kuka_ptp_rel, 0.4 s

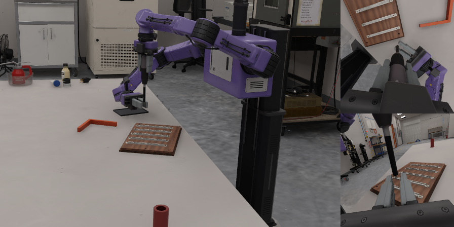R joints 59 55 92 90 15 -76 86, 455 -96 95, -17 98 0, 98 17 0, 17. L joints 116 2 83 78 81 110 -107, 452 -87 259, 0 0 -100, 57 -82 0, 32. Torso joints 676. Base. Camera 1130 1771 667, -38 -88 -29, -92 39 4

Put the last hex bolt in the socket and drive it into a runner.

R: PTP_REL {A1 -0.05, A2 0.18, A3 -0.01, A4 0.25, A5 -0.01, A6 0.10, A7 -0.13}
R: GRIP(13.6)
L: PTP_REL {A1 0.09, A2 -0.06, A3 0.00, A4 -0.19, A5 0.04, A6 0.11, A7 -0.17}
L: GRIP(21.9)
